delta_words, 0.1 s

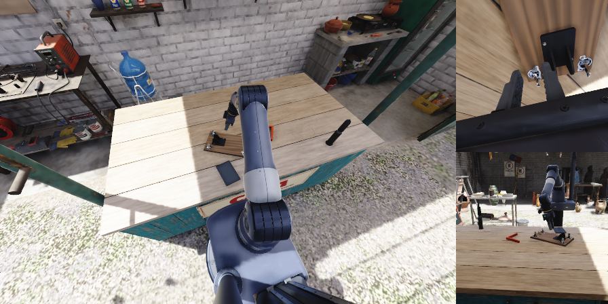R -9 731 707, -29 96 3, -12 0 -99, 30. Base. Camera 1604, 0 82 57, 100 0 0

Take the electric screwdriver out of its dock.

R right 48 up 17 near 10 tipnear 1 cw 8 tipright 1 open 26 B500500500
